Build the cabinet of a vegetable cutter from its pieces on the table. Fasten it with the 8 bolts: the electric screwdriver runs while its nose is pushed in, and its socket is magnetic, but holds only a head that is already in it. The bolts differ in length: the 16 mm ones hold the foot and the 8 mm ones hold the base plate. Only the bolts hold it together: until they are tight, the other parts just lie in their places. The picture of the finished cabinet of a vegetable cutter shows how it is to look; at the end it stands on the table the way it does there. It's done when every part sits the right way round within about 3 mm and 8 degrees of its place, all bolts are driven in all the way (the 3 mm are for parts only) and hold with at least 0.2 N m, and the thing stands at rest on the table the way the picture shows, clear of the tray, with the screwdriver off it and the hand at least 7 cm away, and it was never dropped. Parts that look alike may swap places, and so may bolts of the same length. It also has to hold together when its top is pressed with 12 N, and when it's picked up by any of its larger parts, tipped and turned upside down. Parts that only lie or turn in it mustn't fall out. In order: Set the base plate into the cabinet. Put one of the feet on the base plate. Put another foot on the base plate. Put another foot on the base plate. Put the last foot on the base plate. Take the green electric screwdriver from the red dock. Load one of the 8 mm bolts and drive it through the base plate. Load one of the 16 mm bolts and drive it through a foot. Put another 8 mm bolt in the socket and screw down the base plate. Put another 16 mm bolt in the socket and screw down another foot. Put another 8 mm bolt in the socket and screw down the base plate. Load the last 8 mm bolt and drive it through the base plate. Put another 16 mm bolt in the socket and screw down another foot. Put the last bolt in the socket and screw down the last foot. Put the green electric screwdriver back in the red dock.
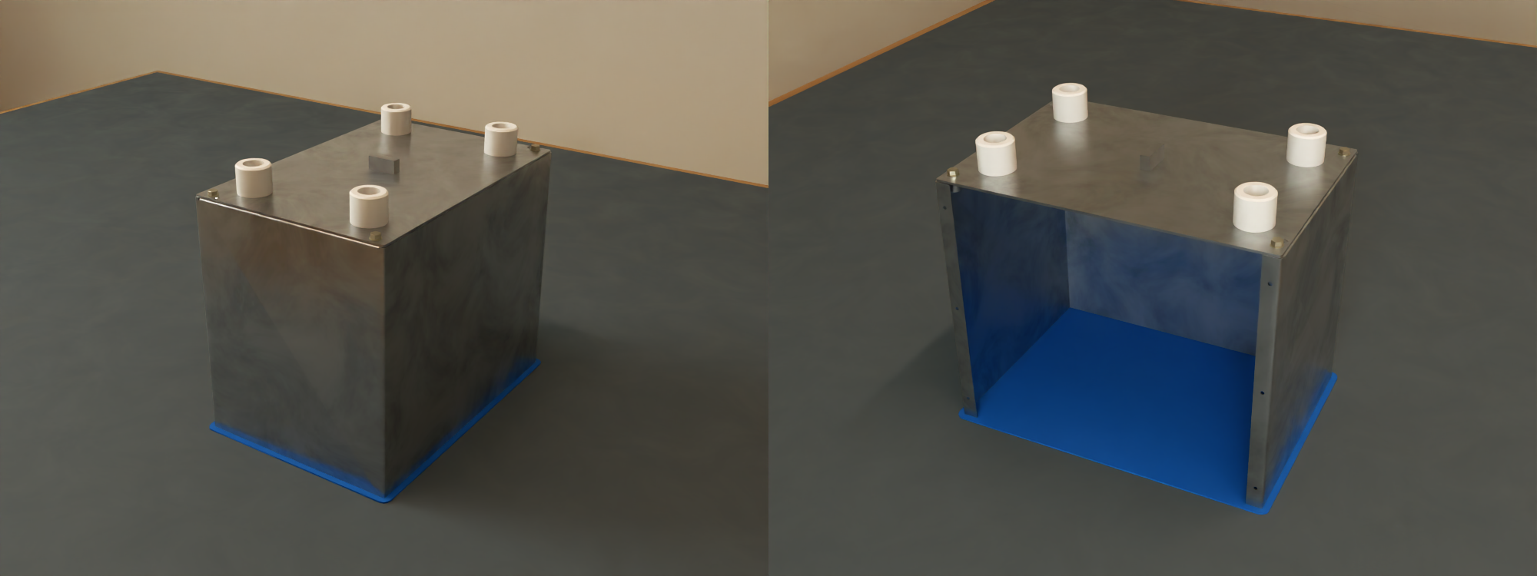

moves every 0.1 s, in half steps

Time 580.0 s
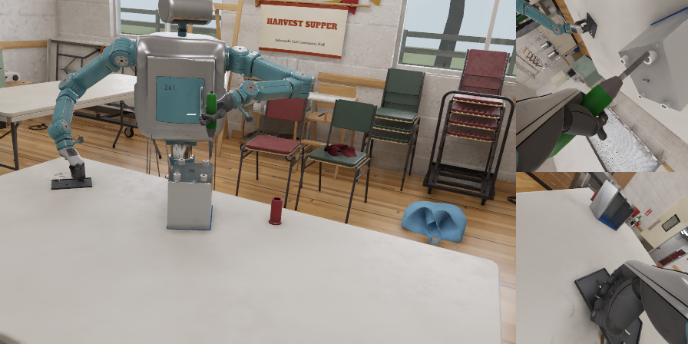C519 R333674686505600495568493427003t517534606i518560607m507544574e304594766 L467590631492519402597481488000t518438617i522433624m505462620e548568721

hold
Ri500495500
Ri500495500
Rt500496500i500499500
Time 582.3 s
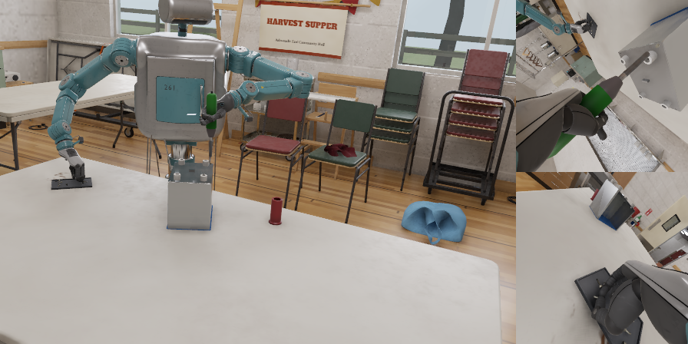C519 R333675686505600495568493427000t517537606i519554608m507544569e304594766 L467590631492519402597481488000t518438617i522433624m505462620e548568721

R500502500
hold
hold
Re509510505
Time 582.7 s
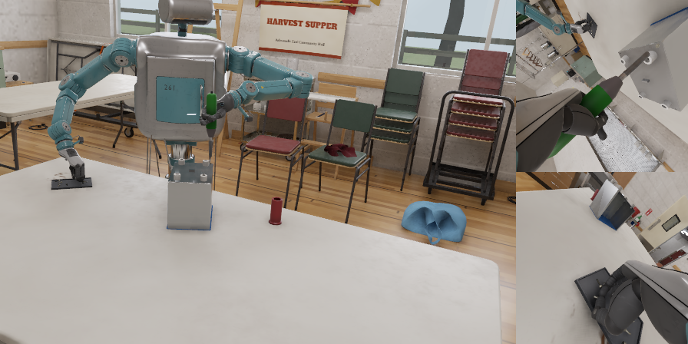C519 R333675686505600495568493427000t517537606i519554608m507544569e304594766 L467590631492519402597481488000t518438617i522433624m505462620e548568721

Lm501505497
hold
Lm500504497
Lt504485491m500502499
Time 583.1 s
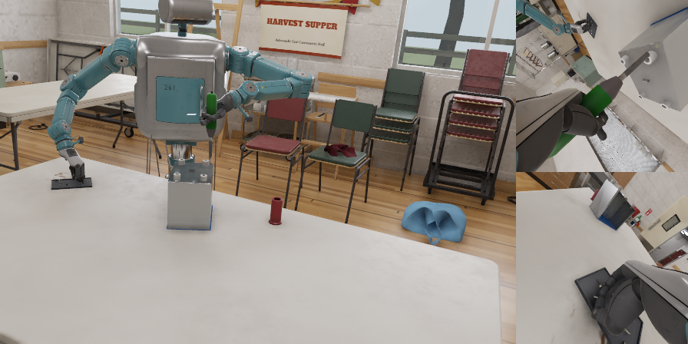C519 R333675686505600495568493427000t517537606i519554608m507544569e305595767 L467590631492519402597481488000t518438617i522433624m505463619e548568721

Rt500501500
Rt500501500i500499500 Lm500504498
Rt500499500i500501500
Rt500498500i500502500
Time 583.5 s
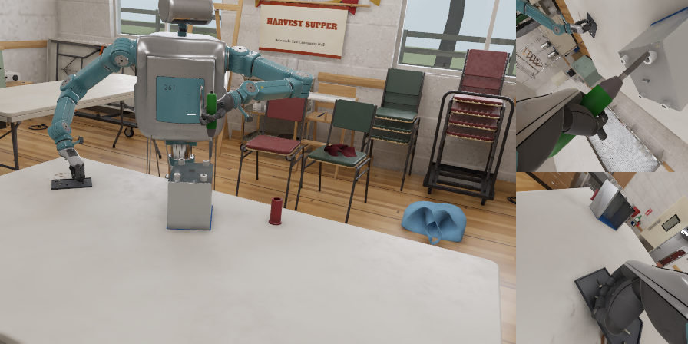C519 R333675686505600495568493427000t517537606i519554608m507544569e305595767 L467590631492519402597481488000t518438617i522433624m505462620e548568721

Rt500497500i500503500
Rt500496500i499503500
Rt500495501
hold
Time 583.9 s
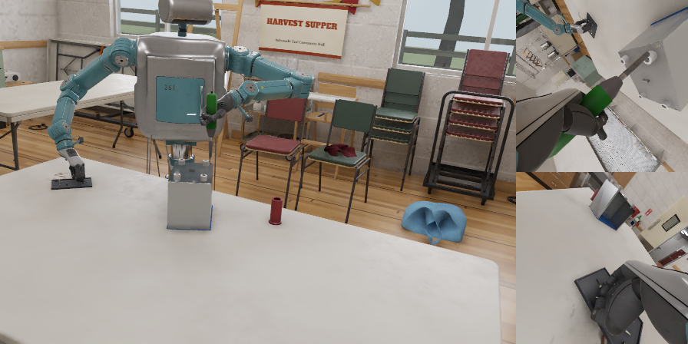C519 R333675686505600495568493427001t517535604i518558608m507544569e305596767 L467590631492519402597481488000t518438617i522433624m505462620e548568721

Rt500495502i500501500
hold
Rt500496502
Lm501505497
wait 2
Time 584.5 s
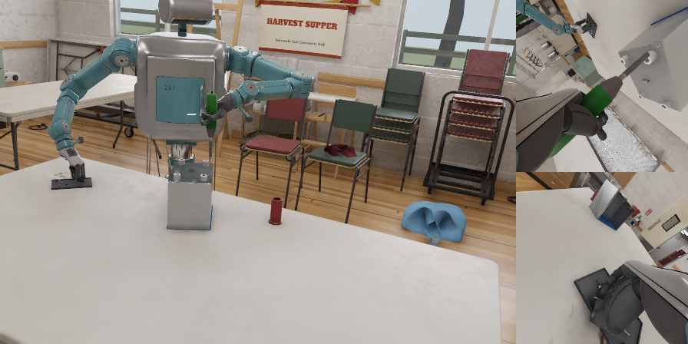C519 R333675686505600495568493427003t517533605i518558608m507544569e305595767 L467590631492519402597481488000t518438617i522433624m505463619e548568721

Lm500502499
hold
Rt500497502
Lm500504497
Lm501505497
R498502502
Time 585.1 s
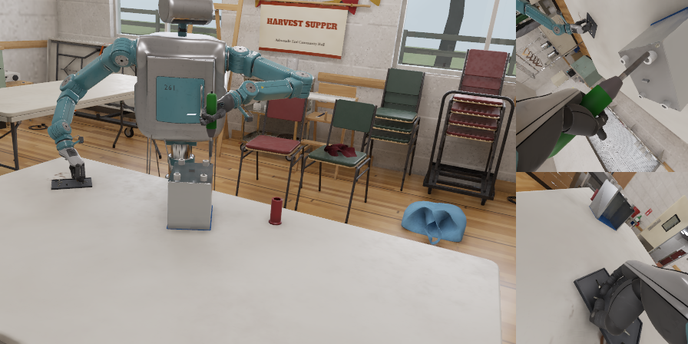C519 R333675686505600495568493427003t517533605i518558608m507544569e305595767 L467590631492519402597481488000t518438617i522433624m505462619e548568721

R498494502 Lm500504498
R498486500t500497502 Lm500502499
R493480493t500500501i500501500m500500501
R489478487t500503500m500500502 Lm500504498
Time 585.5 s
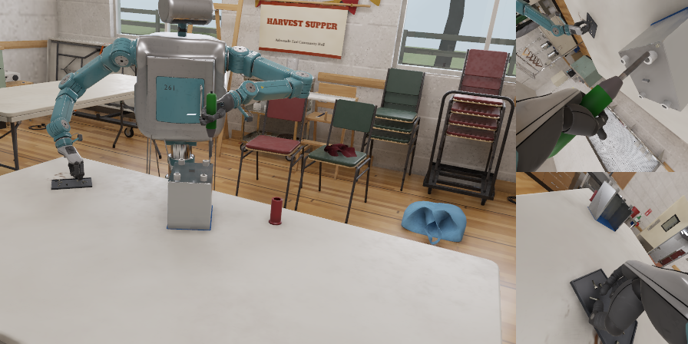C519 R332672685505600495568493427006t517531607i518559608m507544569e304594767 L467590631492519402597481488000t518438617i522433624m505462620e548568721

R488476485t500503499m500499503
R491482487i500501500m500499503
Rm500500502 Lm501505497
R498498498m500500502
